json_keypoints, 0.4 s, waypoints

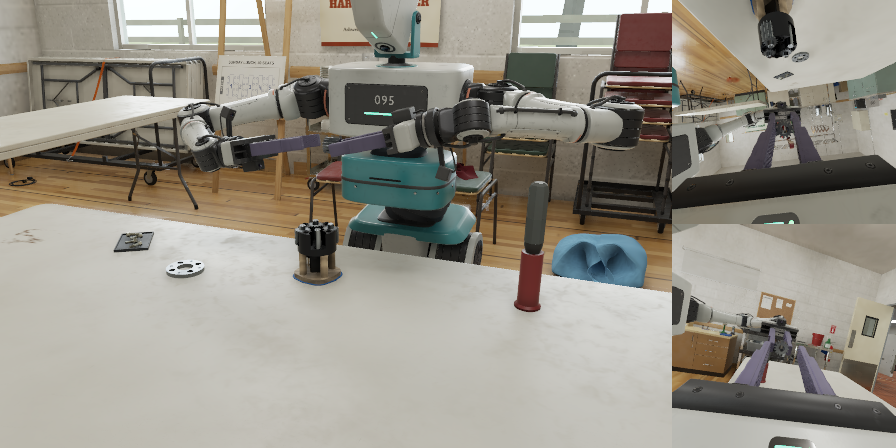R 430 -56 278, 7 98 20, 99 -8 7, 50. L 430 19 273, 1 -97 -26, 100 1 0, 31. Base. Camera 1467 507 515, -85 -41 -33, -43 90 -1
{"right": {"points": [421.6, -173.9, 254.0, 395.0, -53.5, 275.2, 464.8, -59.5, 280.1]}, "left": {"points": [429.3, 135.3, 304.1, 455.7, 19.6, 272.9, 404.6, 19.3, 272.9]}, "base": [0.0, 0.0, 0.000]}

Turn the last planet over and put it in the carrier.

{"right": {"points": [430.7, -149.5, 224.7, 396.1, -41.1, 276.4, 466.4, -41.5, 276.5]}, "left": {"points": [429.4, 135.5, 305.1, 440.2, 19.7, 274.1, 420.2, 19.5, 274.1]}}
